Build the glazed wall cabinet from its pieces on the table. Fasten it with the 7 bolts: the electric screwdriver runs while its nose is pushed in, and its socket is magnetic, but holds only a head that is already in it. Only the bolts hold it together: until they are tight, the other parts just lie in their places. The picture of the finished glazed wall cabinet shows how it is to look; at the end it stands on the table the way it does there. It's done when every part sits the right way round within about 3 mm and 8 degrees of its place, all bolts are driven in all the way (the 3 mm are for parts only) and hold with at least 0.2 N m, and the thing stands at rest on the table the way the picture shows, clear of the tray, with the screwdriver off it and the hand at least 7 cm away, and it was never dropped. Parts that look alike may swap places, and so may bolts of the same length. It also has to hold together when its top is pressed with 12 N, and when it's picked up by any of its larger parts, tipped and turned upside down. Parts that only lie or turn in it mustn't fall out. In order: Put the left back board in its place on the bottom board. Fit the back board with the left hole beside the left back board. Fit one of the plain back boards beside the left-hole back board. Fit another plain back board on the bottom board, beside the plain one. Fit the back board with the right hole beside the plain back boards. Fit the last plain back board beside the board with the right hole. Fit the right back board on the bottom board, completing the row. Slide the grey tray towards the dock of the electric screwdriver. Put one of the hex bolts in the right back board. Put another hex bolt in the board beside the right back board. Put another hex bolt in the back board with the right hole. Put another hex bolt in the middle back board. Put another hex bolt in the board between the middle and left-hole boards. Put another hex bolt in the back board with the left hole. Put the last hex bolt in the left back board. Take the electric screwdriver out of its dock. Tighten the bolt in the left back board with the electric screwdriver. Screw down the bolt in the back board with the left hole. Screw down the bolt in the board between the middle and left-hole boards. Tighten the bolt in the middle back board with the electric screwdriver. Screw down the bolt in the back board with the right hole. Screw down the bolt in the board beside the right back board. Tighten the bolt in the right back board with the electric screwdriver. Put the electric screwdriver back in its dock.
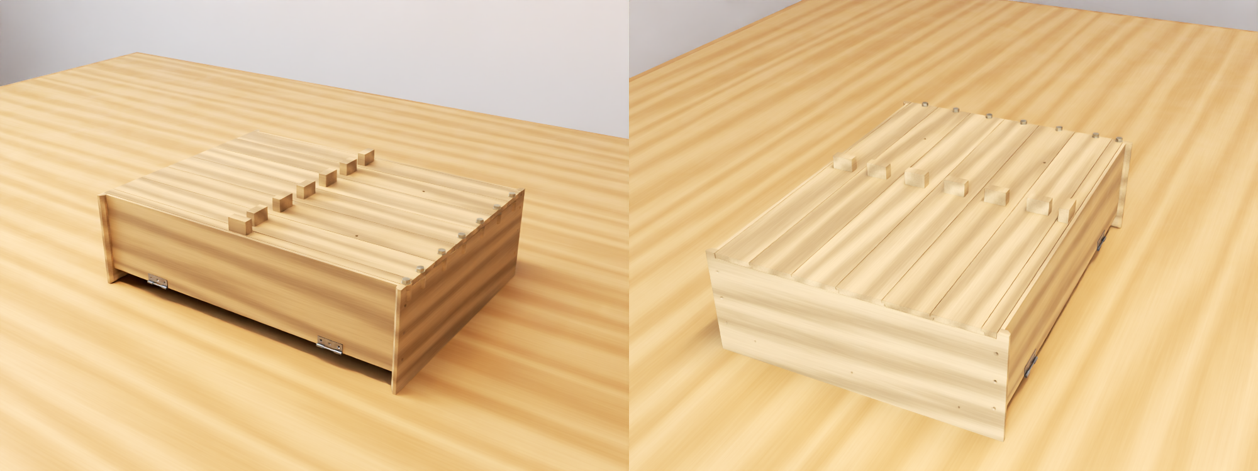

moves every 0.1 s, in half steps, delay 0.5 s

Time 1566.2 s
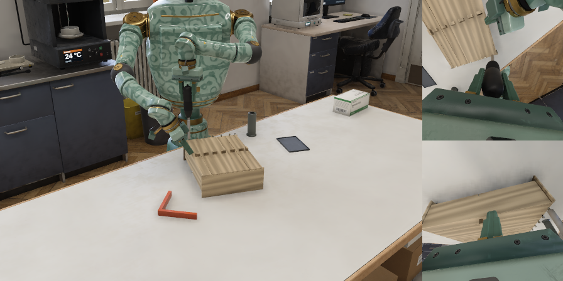C524 R482688632550586513475500597000e413625682 L479646663500600500405500533035e542607695

L499500503502518499500
hold
L496500502
L496500500
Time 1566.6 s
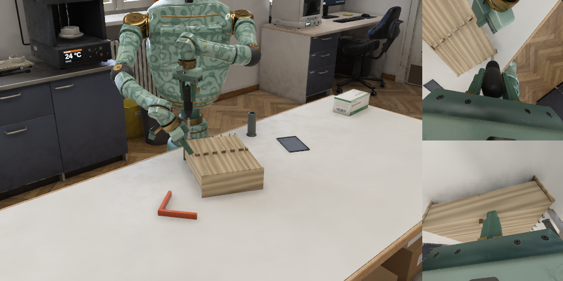C524 R482688632550586513475500597000e413625682 L479645663500600500416500554035e541609696

L498500496
L502500495501500502500
L504496498
L504496500
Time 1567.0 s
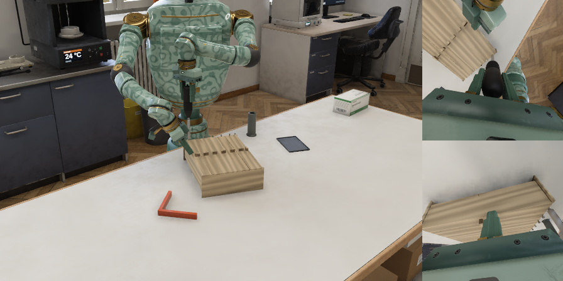C524 R482688632550586513475500597000e413625682 L479645663500600499422501563035e541609696

L503496501
L502496504
L500498504
L499498503
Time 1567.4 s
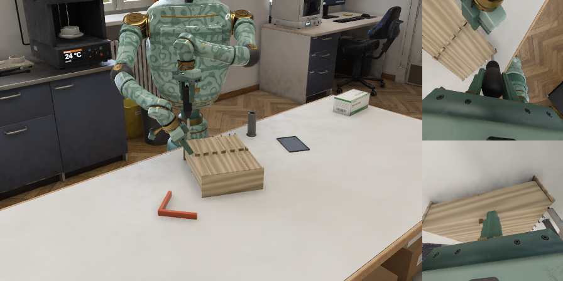C524 R482688632550586513475500597000e413625682 L479646663501600500422500563035e540609696

L498498501
L497498499
L499498498
L499498498
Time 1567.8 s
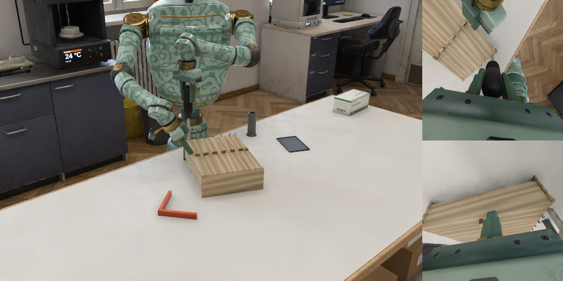C524 R482688632550586513475500597000e413625682 L479646663500600500422500563035e541610696

L501498497
L504498498
hold
L503498501
